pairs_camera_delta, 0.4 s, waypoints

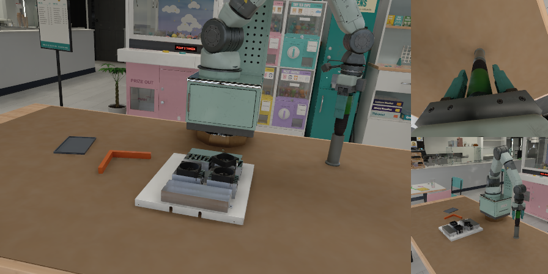R 441 -78 1070, -7 94 33, 64 -21 74, 58. Camera 428, 7 -94 -33

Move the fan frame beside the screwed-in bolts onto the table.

position x=+2 y=-103 z=-44 rotation rx=-0.1 ry=+0.2 rz=-0.1
